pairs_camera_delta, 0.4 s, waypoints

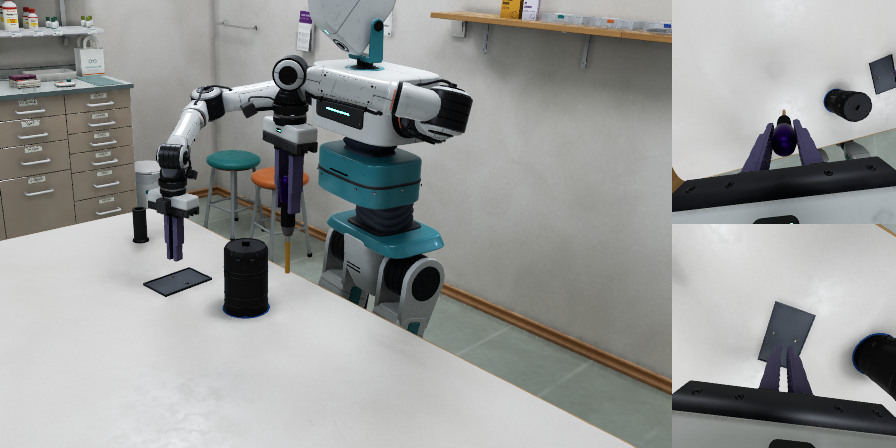R -413 79 1828, -5 94 33, 86 21 -47, 11. L -96 -40 1421, -4 94 34, -57 -31 76, 35. Base. Camera 805, 4 -94 -35

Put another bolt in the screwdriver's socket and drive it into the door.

R: position x=-22 y=+32 z=+26 rotation rx=-0.1 ry=-7.8 rz=-2.7 | L: position x=+0 y=-1 z=+0 rotation rx=+0.3 ry=+0.1 rz=+0.1 grip=-35 | base forward=+0 left=+0 turn_left=+0.0
